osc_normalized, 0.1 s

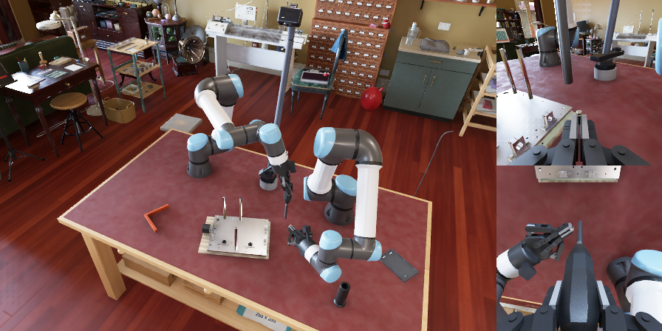R 344 212 333, -11 32 -94, -94 -34 -1, 32. L 369 261 118, -63 -76 -15, -76 65 -5, 2. Camera 1371 488 1252, -72 -33 -61, -42 91 2

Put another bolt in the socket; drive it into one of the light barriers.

[0.001, -0.001, 0.000, 0.000, 0.000, 0.000, 0.48, -0.017, -0.041, 0.013, 0.002, 0.018, 0.009, 1.00]
